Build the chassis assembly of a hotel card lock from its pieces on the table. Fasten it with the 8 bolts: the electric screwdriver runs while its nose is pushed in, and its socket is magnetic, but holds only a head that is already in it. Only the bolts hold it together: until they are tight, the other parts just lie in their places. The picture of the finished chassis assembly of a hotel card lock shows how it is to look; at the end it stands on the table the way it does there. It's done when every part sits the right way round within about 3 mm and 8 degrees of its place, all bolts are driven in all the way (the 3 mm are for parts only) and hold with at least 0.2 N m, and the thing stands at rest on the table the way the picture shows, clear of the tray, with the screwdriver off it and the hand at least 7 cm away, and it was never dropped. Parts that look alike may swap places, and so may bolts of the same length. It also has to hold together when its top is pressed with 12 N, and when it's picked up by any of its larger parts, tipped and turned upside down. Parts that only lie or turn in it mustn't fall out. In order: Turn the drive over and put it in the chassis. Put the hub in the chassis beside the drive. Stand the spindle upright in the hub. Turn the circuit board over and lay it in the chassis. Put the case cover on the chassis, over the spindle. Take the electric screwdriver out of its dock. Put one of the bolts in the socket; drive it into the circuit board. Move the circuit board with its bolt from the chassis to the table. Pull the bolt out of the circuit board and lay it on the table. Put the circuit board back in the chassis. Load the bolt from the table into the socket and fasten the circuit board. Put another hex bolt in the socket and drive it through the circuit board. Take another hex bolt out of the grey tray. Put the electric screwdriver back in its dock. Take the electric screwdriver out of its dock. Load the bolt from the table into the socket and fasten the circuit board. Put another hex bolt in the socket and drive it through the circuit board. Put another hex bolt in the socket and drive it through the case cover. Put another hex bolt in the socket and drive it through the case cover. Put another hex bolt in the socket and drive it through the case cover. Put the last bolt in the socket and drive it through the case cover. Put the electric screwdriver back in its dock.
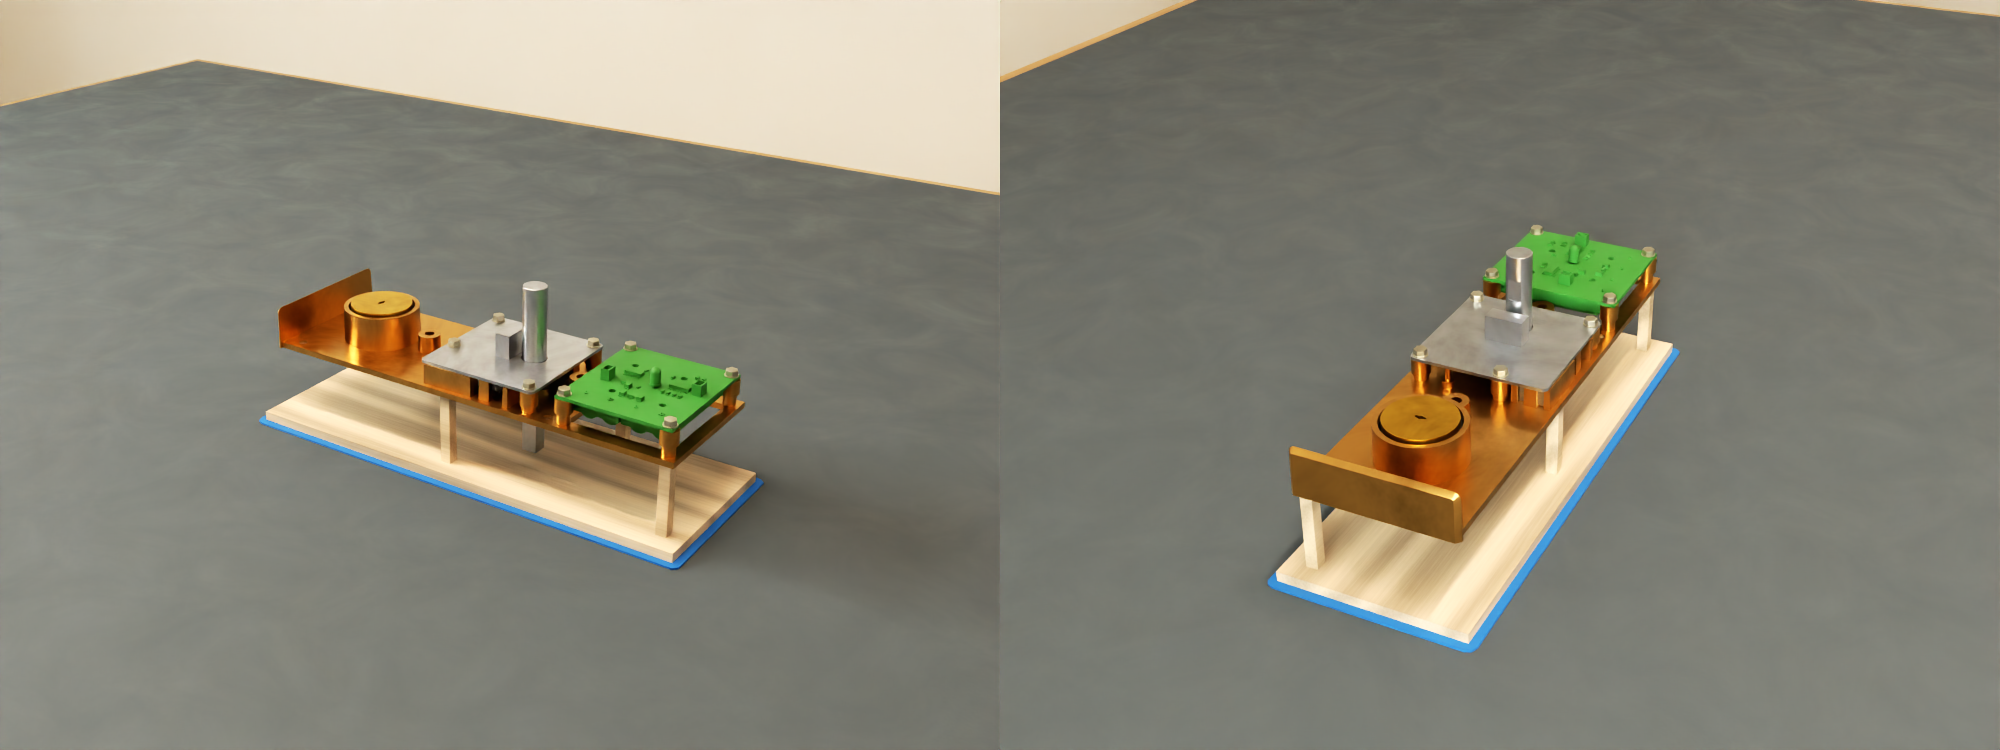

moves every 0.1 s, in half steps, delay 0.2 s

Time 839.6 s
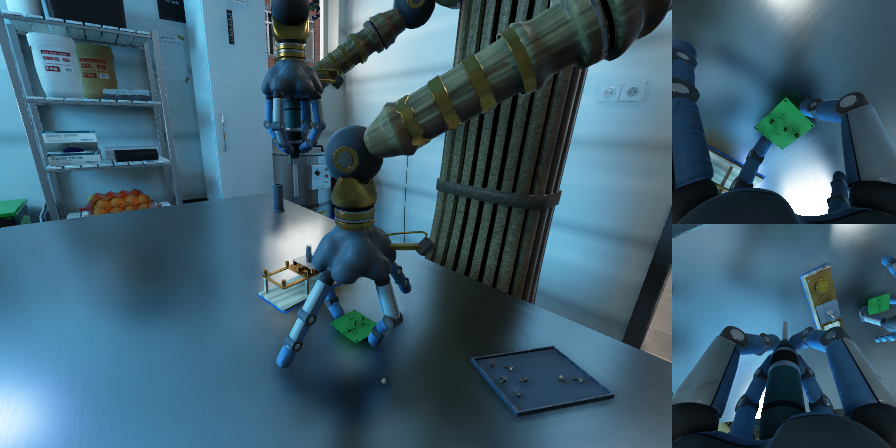C518 R475514436500600503462503407026t500478676i523500675m501524676r477500676e467477533 L509581363504600503566499425066t500544678i635500666m500458678r361500664e592454339

Rt499520487 Lr504500503
Rt499520487 Lm500502499
Rt499520487 Lm500503499
Rt499520487
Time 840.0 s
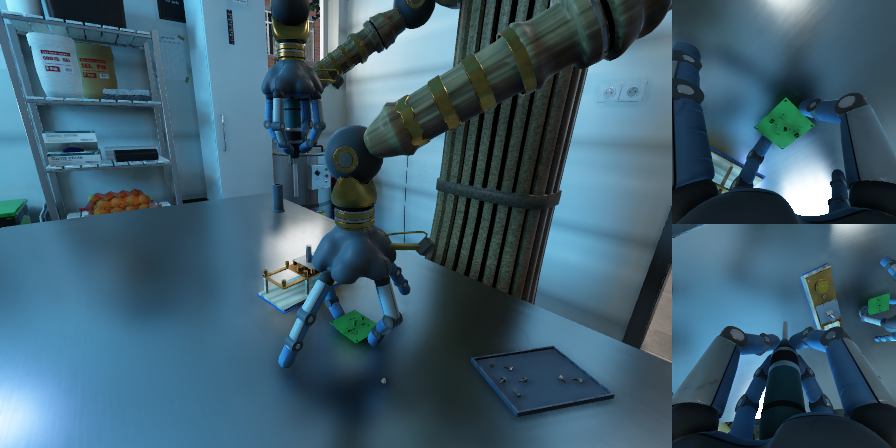C518 R475514436500600503462503407026t500478676i523500675m501524676r477500676e467477533 L509581363504600503566499425065t500543678i635500667m500458678r365500666e592454339

Rt499520487
Rt499520487
Rt499520487
Rt499520487
Rt499520487
Rt499520487
Rt499520487
Rt499520487
Rt499520487 L502496502
Rt499520487 L502494502
Rt499520487 L502488500e492492500
Rt499520487 L502480500
Rt499520487 L500470502
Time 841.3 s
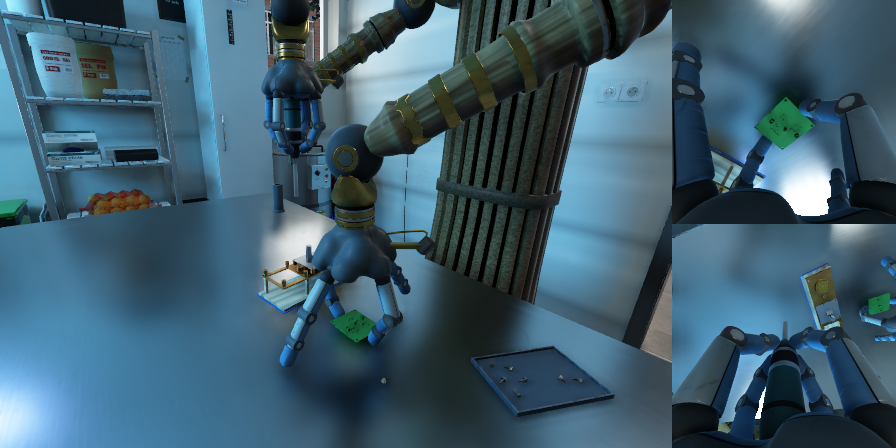C518 R475514436500600503462503407026t500478676i523500675m501524676r477500676e467477533 L509580363504600503566499425065t500543678i634500667m500458678r365500667e592453339

Rt499520487 L499460504m500502500
Rt499520487 L493444507500498500500
Rt499520487 L488430512t500498499e490462490
Rt499520487 L481426520502496498500m500503499
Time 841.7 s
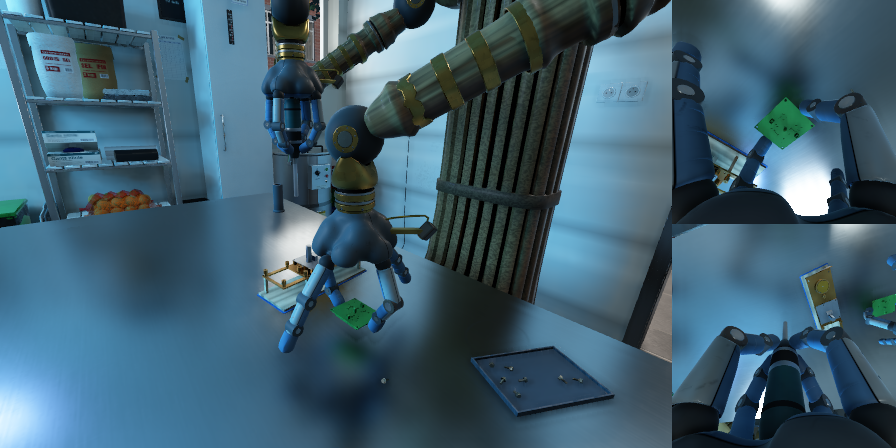C518 R475514436500600503462503407026t500478676i523500675m501524676r477500676e467477533 L508571364504600502566499425065t500543678i634500667m500458679r365500667e593448336

Rt499520487 L470426526502494498500
Rt499520487 L460438536502490500500t500498500
Rt499520487 L452454544500488500500e449486520
Rt499520487 L442472550500488498500
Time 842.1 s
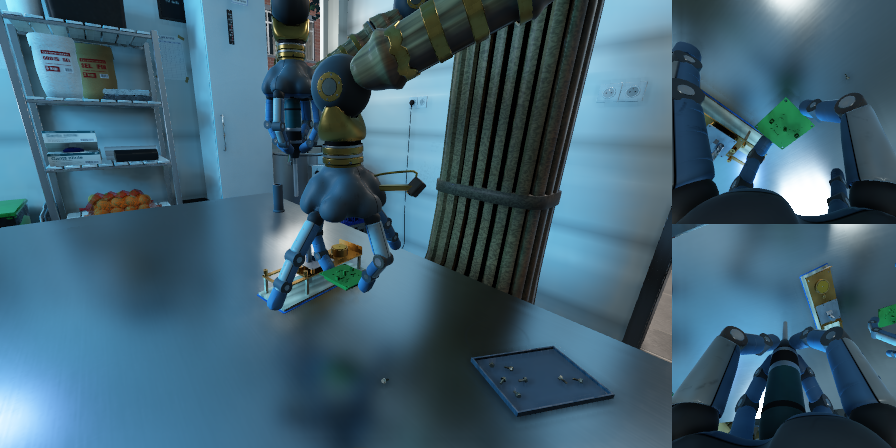C518 R475513436500600503462503407026t500478676i523500675m501524676r477500676e467477533 L502556369504600503570499429065t500543678i634500667m500458678r365500667e589441336

Rt499520487 L433486556502486498500
Rt499520487 L432504558502486500500e427520545
Rt499520487 L434512558500486500500t500497499
Rt499520487 L442520550500486500500
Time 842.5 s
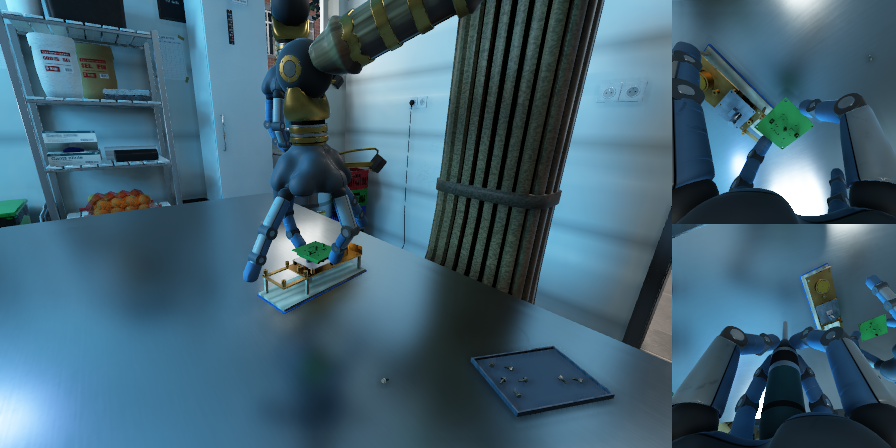C518 R475514437500600503462503407026t500478676i523500675m501524676r477500676e467477533 L488553381506600505577499436065t500543679i634500667m500458678r365500667e575442343

Rt499520487 L453528542500488502500e448528549
Rt499520487 L467532529500492502500
Rt499520487 L481532518500496502500
Rt499520487 L492526510500498502500
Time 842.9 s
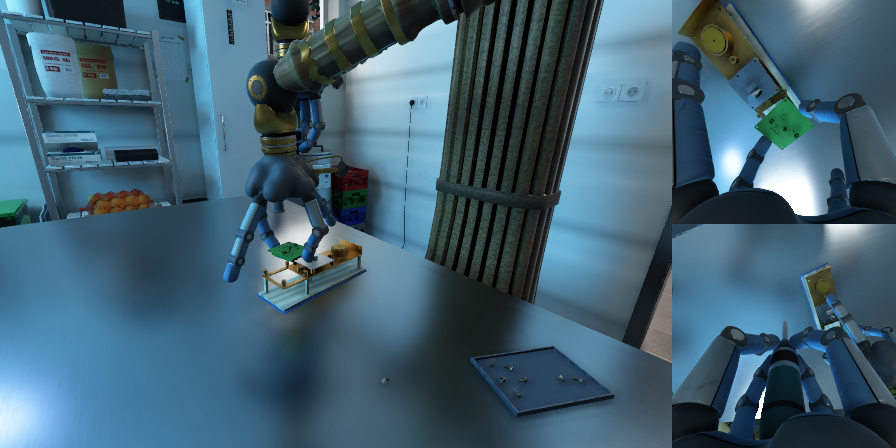C518 R475513437500600503462503407026t500478676i523500675m501524676r477500676e467477533 L476559391506600505582498443065t500543679i634500667m500458679r365500667e563447353

Rt499520487 L499516504
Rt499520487 L502506500
Rt499520487
Rt499520487
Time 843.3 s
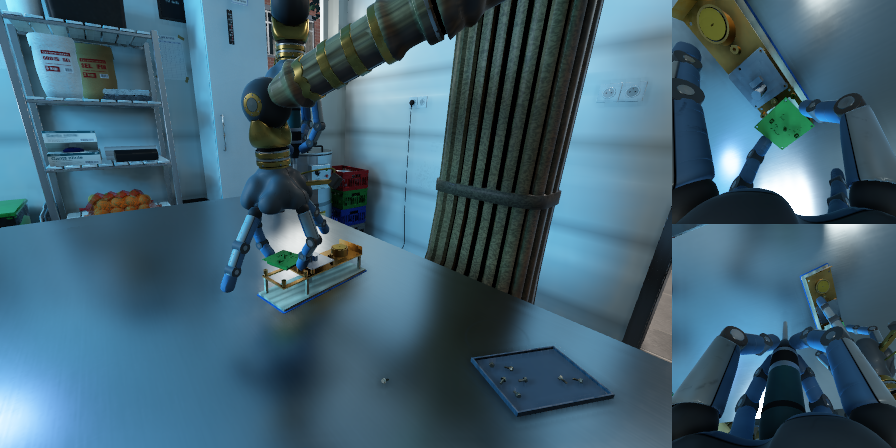C518 R475514437500600503462503407026t500478676i523500675m501524676r477500676e467477533 L475563392506600506583499444065t500543679i634500667m500458679r365500667e562450356

Rt499520487
Rt499520487
Rt499520487
Rt499520487
Rt499520487
Rt499520487
Rt499520487
Rt499520487
Rt499520487
Rt499520487
Rt499520487
Rt499520487
Rt499520487
Rt499520487
Rt499520487
Rt499520487
Rt499520487
Rt499520487
Rt499520487
Rt499520487
Rt499520487
Rt499520487
Rt499520487
Rt499520487
Rt499520487
Rt499520487m499464474
Rt499520487
Rt499520487
Rt499520487
Rt499520487
Rt499520487
Rt499520487
Rt499520487
Rt499520487
Rt499520487
Rt499520487
Rt499520487
Rt499520487
Rt499520487
Rt499520487
Rt499520487
Rt499520487
Rt499520487
Rt499520487
Rt499520487
Rt499520487
Rt499520487
Rt499520487
Rt499520487
Rt499520487
Rt499520487
Rt499520487
Rt499520487
Rt499520487i468501478
Rt499520487
Rt499520487
Rt499520487
Rt499520487
Rt499520487
Rt499520487
Rt499520487
Rt499520487
Rt499520487
Rt499520487 L502498500
Rt499520487 L502504498500498500500
Rt499520487m500464474 L502510498
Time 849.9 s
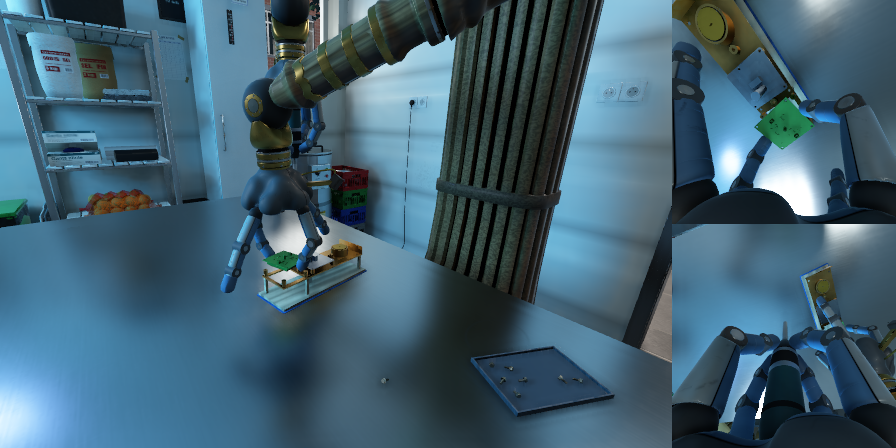C518 R475514437500600503462503407026t500478676i523501675m500524676r477500676e467477533 L475563392505600506583499444065t500543679i634500667m500458679r365500667e562450356

Rt499520487 L504514497
Rt499520487 L504516497
Rt499520487 L504514499498500500500
Rt499520487 L502508502498502500500
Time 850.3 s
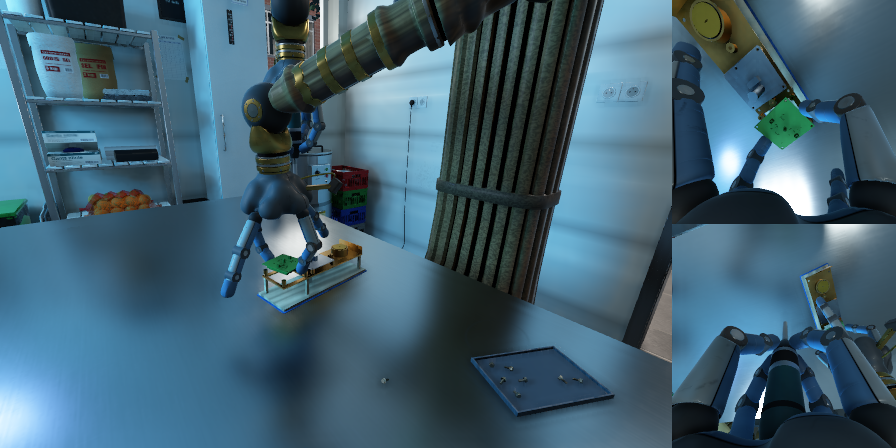C518 R475514437500600503462503407026t500478676i523500675m501524676r477500676e467477533 L475566391506600506583499445065t500543679i634500667m500458679r365500667e562452357

Rt499520487 L502504500500506500500
Rt499520487 L502500500500510500500
Rt499520487 L502498500500510500500e489496508
Rt499520487 L502498502500512500500
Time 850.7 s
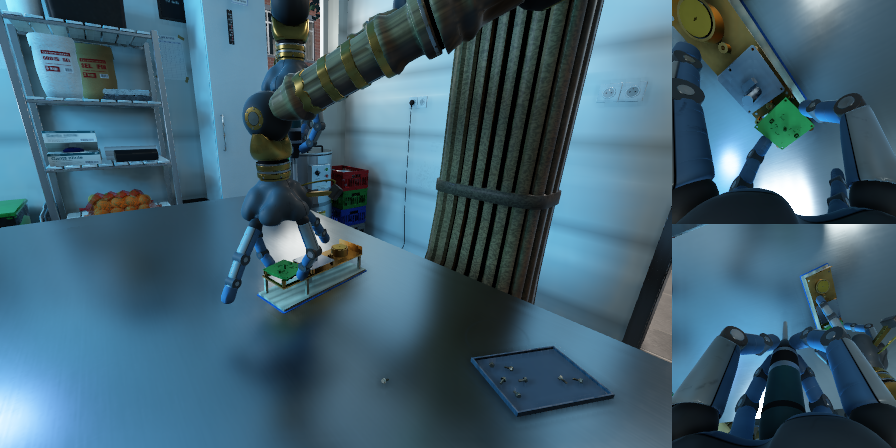C518 R475514437500600503462503407026t500478676i523500675m501524676r477500676e467477533 L475568391506600505582498442065t500543679i634500667m500458679r365500667e561453358

Rt499520487 L502498500500512500500
Rt499520487 L502498500500512500500
Rt499520487 L502498500500512500500
Rt499520487 L502498502500510500500
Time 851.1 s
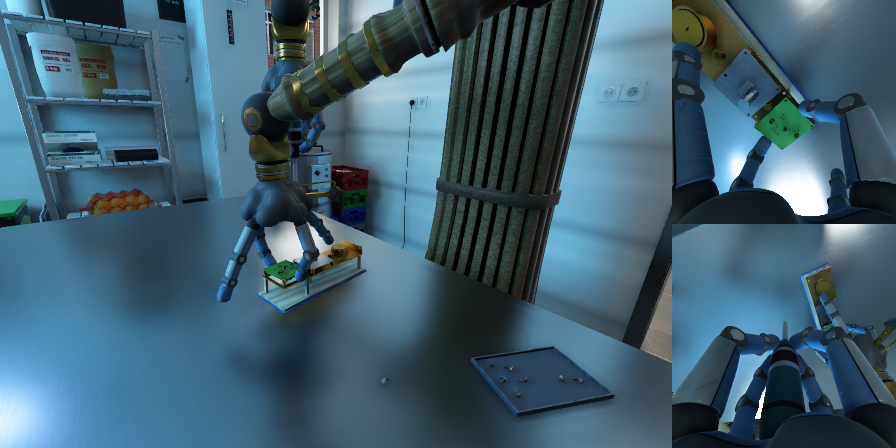C518 R475514437500600503462503407026t500478676i523500675m501524676r477500676e467477533 L475568391507600505576498435065t500543679i634500667m500458679r365500667e560452358

Rt499520487
Rt499520487
Rt499520487
Rt499520487
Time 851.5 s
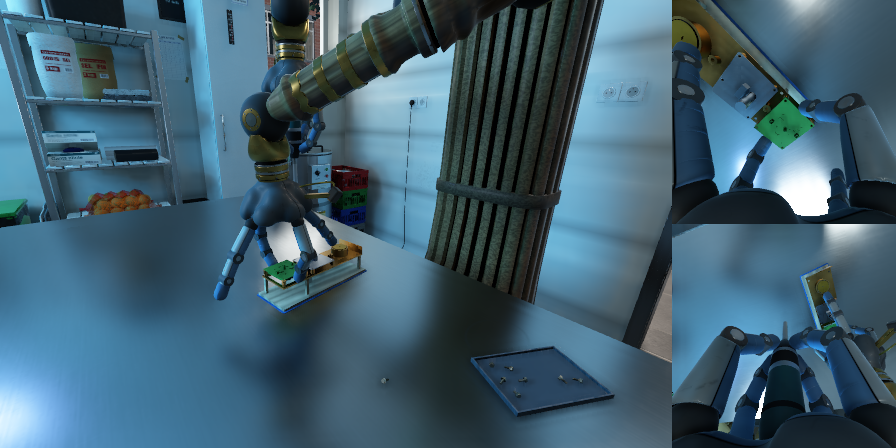C518 R475514437500600503462503407026t500478676i523500675m501524676r477500676e467477533 L475568391507600504572498431065t500542678i634500667m500458679r365500667e560452359

Rt499520487
Rt499520487
Rt499520487
Rt499520487 L502500500500502502500
Rt499520487
Rt499520487
Rt499520487
Rt499520487
